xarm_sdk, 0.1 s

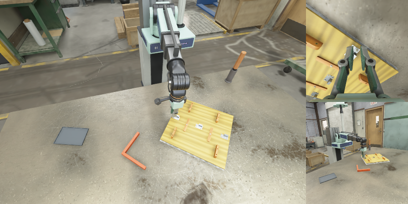R 641 -118 51, 0 0 -100, -100 4 0, 14. Base. Camera 1029 -334 670, -61 16 -77, 26 96 -1
arm.set_servo_cartesian([641.4, -117.5, 51.0, 179.8, -0.2, -92.1])
arm.set_gripper_position(127)
base.move(0.0, 0.0, 0.0)

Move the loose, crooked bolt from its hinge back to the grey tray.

arm.set_servo_cartesian([641.4, -117.5, 48.0, 179.8, -0.2, -92.1])
arm.set_gripper_position(100)
